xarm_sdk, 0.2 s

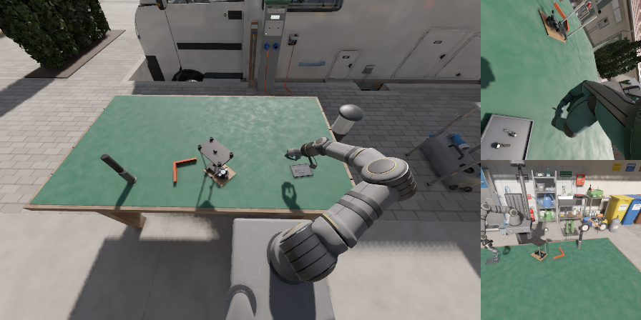R 528 -110 74, 19 -11 -97, 39 92 -3, 0, tips 14 34 90, 16 44 92, 6 37 59. Base. Head 1 55. Camera 12 159 792, 57 1 -82, 2 -100 0
arm.set_servo_cartesian([528.4, -109.7, 74.1, -178.2, 12.9, 157.3])
arm.set_gripper_position(0)
arm.move_thumb(14.4, 33.5, 90.1)
arm.move_index(15.8, 44.4, 91.7)
arm.move_middle(5.8, 36.6, 58.7)
base.move(0.0, 0.0, 0.0)
head.move(1.1, 54.9)

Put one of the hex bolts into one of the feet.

arm.set_servo_cartesian([531.4, -56.6, 99.0, -177.6, 18.9, 168.0])
arm.move_thumb(15.0, 34.9, 89.6)
arm.move_index(15.8, 42.7, 90.4)
arm.move_middle(5.7, 36.7, 58.3)
base.move(-0.1, -0.3, 0.0)
